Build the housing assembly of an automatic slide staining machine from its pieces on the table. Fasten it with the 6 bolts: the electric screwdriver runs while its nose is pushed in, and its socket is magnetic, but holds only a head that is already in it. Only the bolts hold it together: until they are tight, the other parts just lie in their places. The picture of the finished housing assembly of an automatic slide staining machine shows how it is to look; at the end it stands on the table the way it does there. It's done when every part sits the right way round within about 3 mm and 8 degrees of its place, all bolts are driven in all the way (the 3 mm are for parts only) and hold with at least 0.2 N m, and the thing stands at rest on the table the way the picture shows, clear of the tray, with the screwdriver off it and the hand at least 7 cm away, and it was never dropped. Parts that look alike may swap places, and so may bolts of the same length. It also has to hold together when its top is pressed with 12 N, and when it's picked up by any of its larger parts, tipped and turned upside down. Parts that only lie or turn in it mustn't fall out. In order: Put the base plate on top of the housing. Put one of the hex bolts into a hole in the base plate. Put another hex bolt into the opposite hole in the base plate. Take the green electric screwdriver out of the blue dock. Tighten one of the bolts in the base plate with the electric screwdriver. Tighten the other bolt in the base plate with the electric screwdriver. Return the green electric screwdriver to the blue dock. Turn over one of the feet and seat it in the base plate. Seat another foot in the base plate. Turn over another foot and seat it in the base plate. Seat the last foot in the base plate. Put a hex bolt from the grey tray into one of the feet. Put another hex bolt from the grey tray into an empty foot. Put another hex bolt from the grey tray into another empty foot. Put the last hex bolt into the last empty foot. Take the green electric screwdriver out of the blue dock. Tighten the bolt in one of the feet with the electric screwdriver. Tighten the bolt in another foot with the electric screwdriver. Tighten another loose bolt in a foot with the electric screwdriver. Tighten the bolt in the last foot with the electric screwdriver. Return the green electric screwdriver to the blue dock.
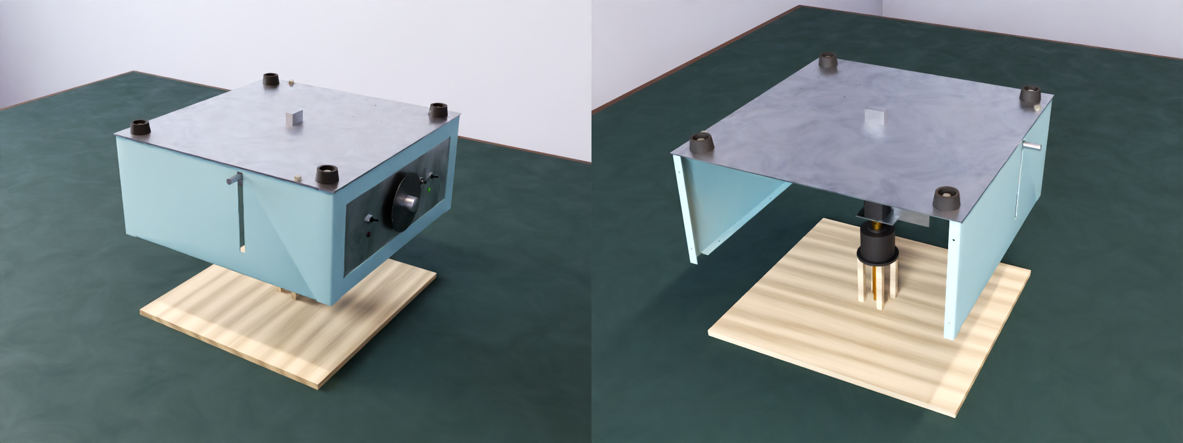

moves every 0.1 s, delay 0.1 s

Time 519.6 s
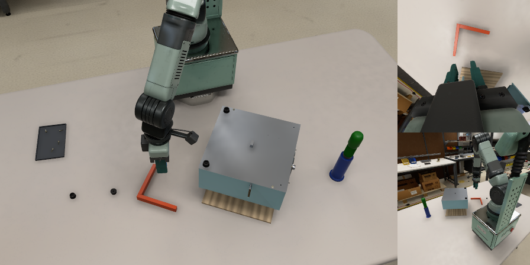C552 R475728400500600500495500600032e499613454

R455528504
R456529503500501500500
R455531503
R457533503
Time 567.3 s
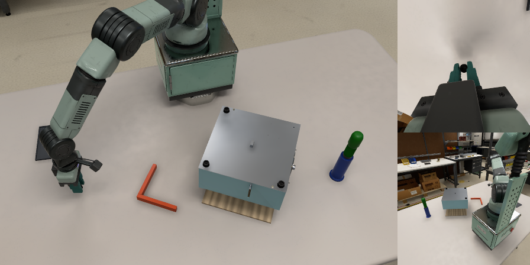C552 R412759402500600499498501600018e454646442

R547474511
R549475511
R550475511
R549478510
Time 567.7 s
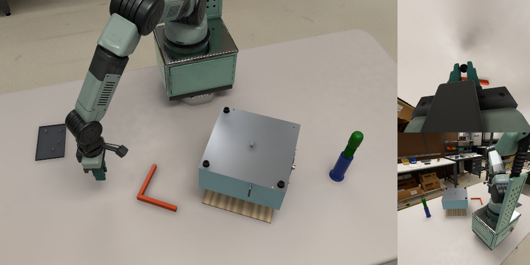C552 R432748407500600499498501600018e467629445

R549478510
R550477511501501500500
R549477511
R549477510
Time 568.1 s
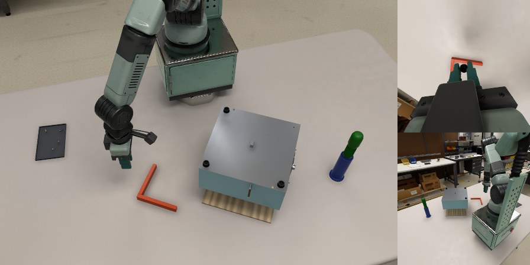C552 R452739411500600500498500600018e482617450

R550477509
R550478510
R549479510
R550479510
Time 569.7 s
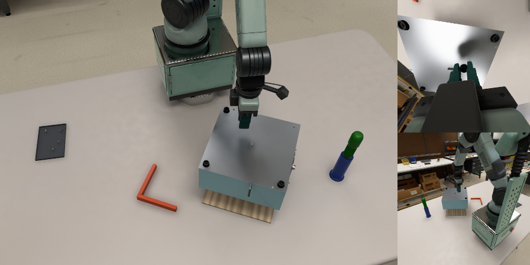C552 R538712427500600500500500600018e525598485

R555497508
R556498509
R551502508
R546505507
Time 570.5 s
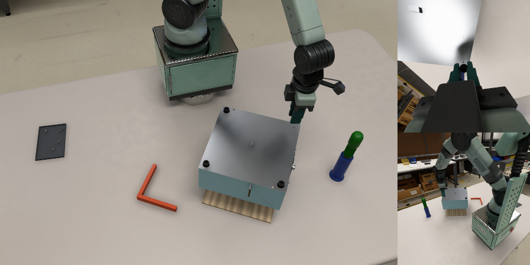C552 R573714432500600500500500600018e542605489

R501500500
hold
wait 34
R500502499
R501506499
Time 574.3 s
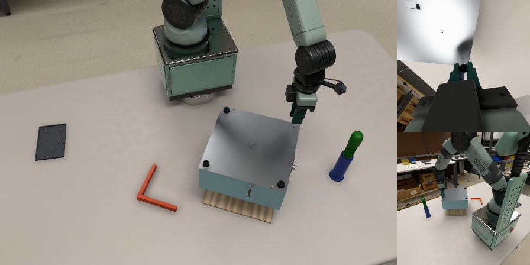C552 R574714432500600500500500600018e542606489

R501512499
R501517499
R500517499
R500513499
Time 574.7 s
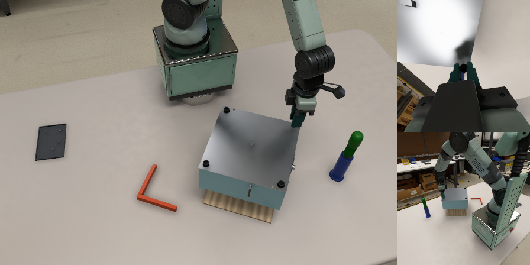C552 R574718432500600500500500600018e544608487

R500508499
R499504500
hold
hold
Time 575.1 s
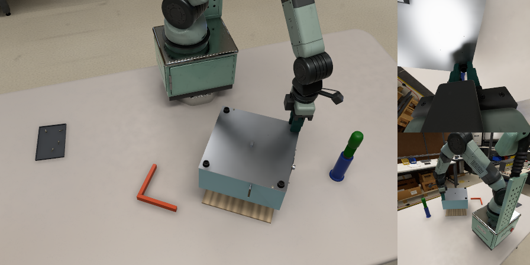C552 R574722431500600500500500600018e546610486

R500500500500500500509
hold
hold
hold
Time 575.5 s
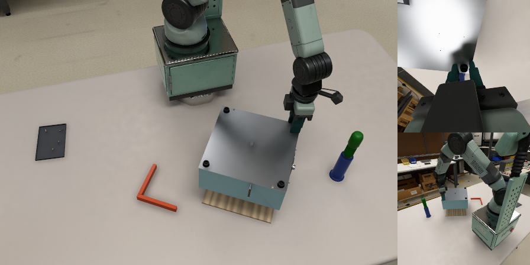C552 R574722431500600500500500600027e546610486

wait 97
R500498500
R499495500
R495490501500501500500
R487486502
R475484502500503500500
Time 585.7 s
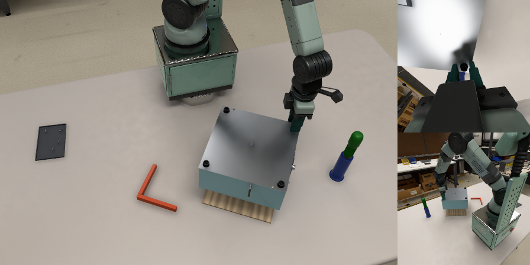C552 R573720432500600500501500600027e544608487

R463483501500504500500
R453487502500505500497
R447492503500506500500
R442497503500508500500
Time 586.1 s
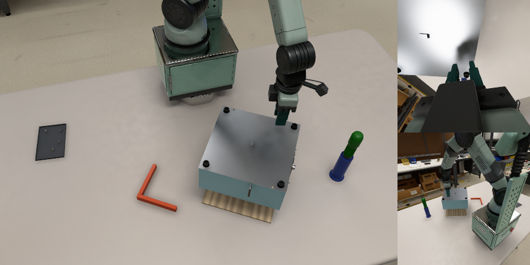C552 R560714432500600500506500600027e536601489

R443500504500508500497
R440501504500508501500
R443502506500508501500
R443504507500509500500
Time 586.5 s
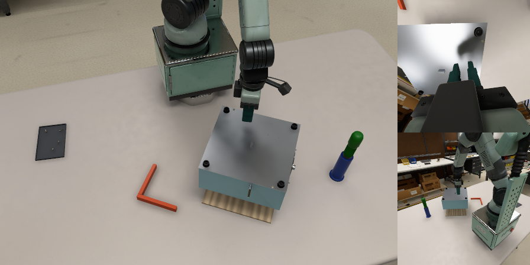C552 R535713434501600500517500599021e524596490

R443507508500510500500
R442509508500510501500
R443511509501510501503
R442513508501510500500
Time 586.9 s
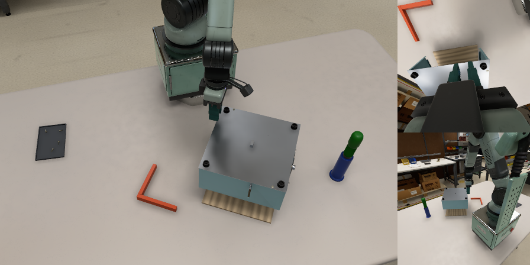C552 R512716437500600499530500595021e515593488

R443514507500510500500
R443515507500510501497
R445514507500510501500
R446514507500510500500
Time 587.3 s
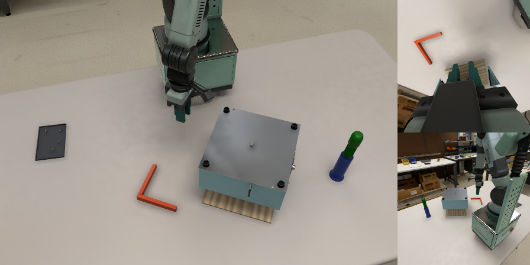C552 R488721440501600500543500590024e506594481

R444514509500511500500
R444514510500511500500
R445514509500510501500
R447515509500510501500
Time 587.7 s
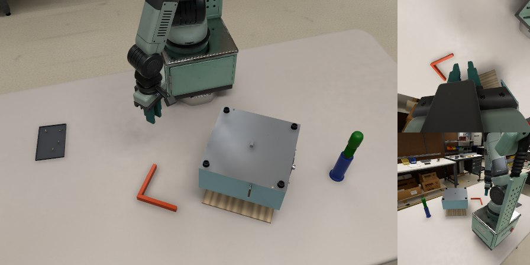C552 R466727444501600500557499582021e494598472

R445515511500510501503
R445515511500510500500
R445515510500510500500
R446515509500510500497
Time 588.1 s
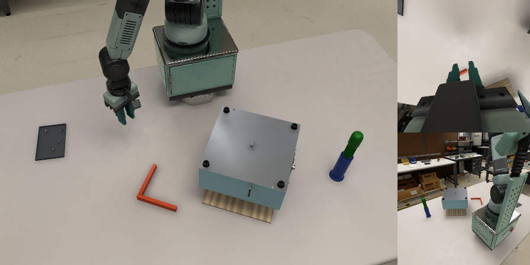C552 R443733448501600500568500574024e478603466

R446515509500509501500
R445515510500509501500
R447515510500509500500
R447515510499509500500
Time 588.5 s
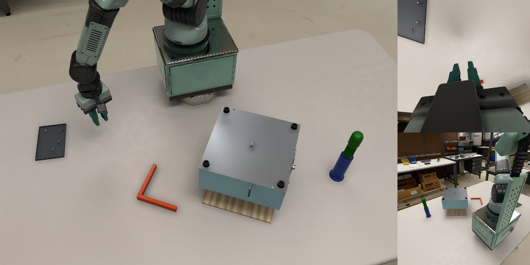C552 R420740452500600500577500564021e462612462

R446515511499508501500
R444516511500507501500
R446516510500507500503
R447518510500507500500
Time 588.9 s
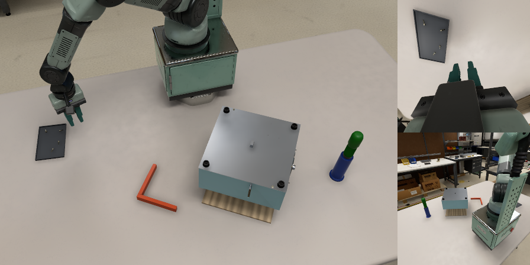C552 R398746456500600499584500554021e447622461

R447520510500506501500
R452522509500504501497
R458522509500503500500
R469520507
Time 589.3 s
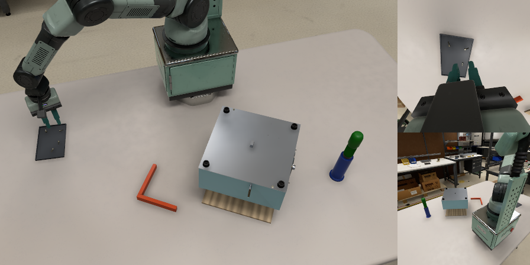C552 R377754460500600500588500547024e433637462

R479516505499501501497
R489509501
hold
hold
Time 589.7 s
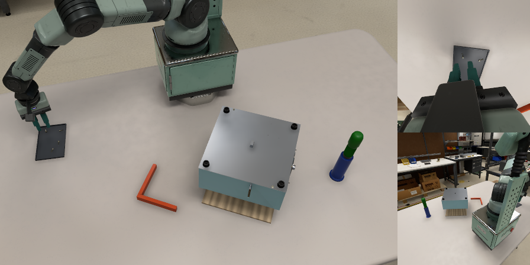C552 R367761463500600499589500545020e426646464

hold
hold
R500500500
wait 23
R501502500500500500497
R502506499501498500500
R503511498501497500497
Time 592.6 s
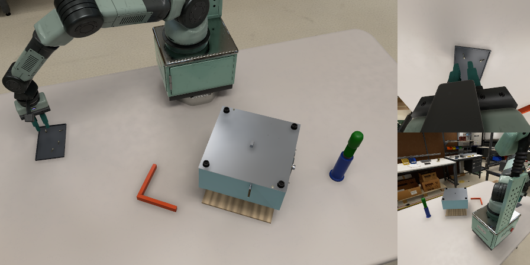C552 R367761462500600499589501545019e426646464

R503517497500496500497
R503518498500496500500
R502515499500498500497
R501510499500499500500
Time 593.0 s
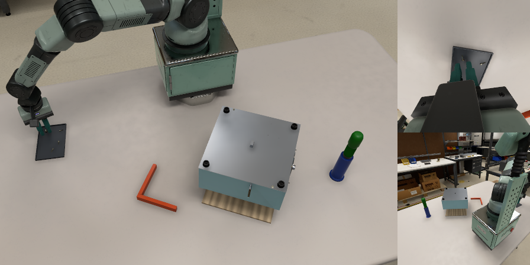C552 R368767462500600500587500550014e425650463

R500506500
R500503500
R500502499
hold
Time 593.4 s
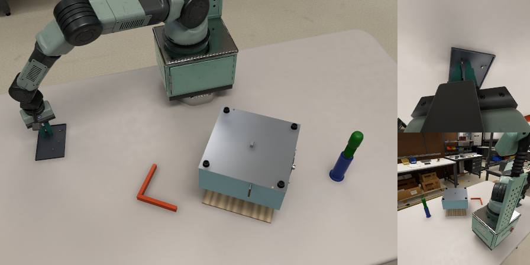C552 R369770461500600500586500551011e424652463

R500500500500500500503
hold
hold
R500500500500500500497
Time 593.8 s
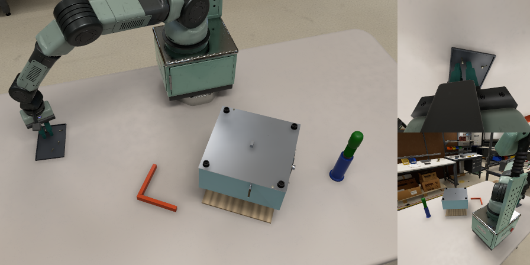C552 R368770461500600500586500551014e424652463

hold
hold
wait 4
R500500500500500500503
hold
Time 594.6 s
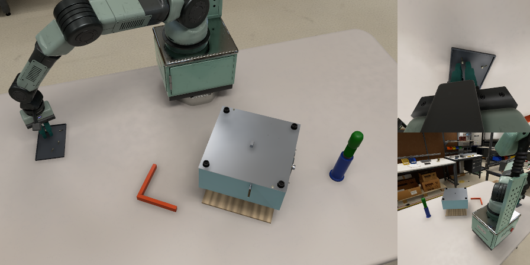C552 R368770461500600500586500551011e424652463

hold
R500500500500500500497
hold
hold
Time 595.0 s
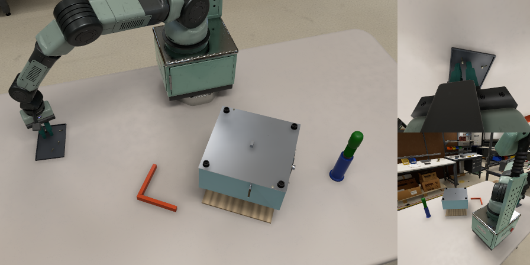C552 R368770461500600500586500551014e424652463

hold
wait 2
R500500500500500500489
hold
hold
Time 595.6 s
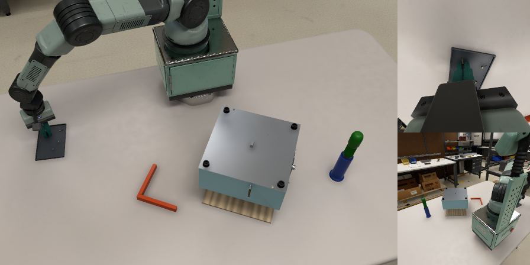C552 R368770461500600500586500551005e424652463

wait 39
R500498500
R502494499
R507487497500498500500
R514480495500497500500
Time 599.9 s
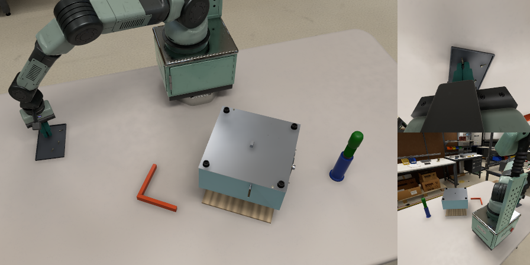C552 R369769461500600500586500551005e425651463

R524473490500494500500
R532472486500492500500
R540472483500489499500
R546475482499487498500
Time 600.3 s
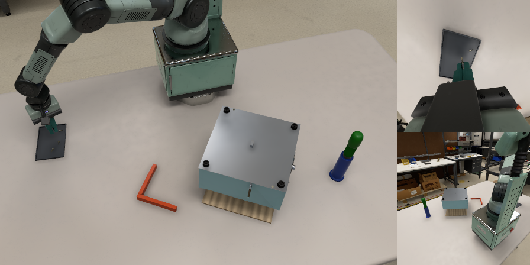C552 R380758457499600499581501559005e432640461

R551478481498485497500
R552482480496485496500
R553483478495484493500
R553484477494484491500
